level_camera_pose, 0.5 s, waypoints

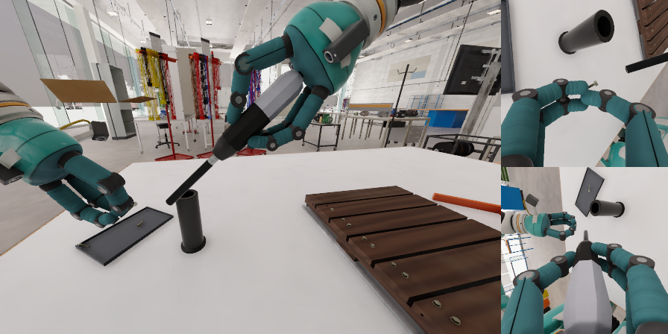R -6 21 212, -74 68 -4, 66 73 18, 18, tips 0 -18 144, 12 16 146, -12 20 146. L -176 144 197, 60 80 5, 76 -55 -36, 0, tips 0 4 129, 12 -4 130, -12 -2 130. Base. Head -4 20. Camera 258, 0 34 94, 100 0 0
R499505303426568496566573518018t500500500i500500500m500500500 L456536299560580505576445464000t500500500i500500500m500500500 B500500500 E500500

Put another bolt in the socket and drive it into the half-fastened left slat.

R493507301423564496562576518004t500527486i500479491m500476490 L457535297564576505566448446000t500495496i500505496m500504498 E501500
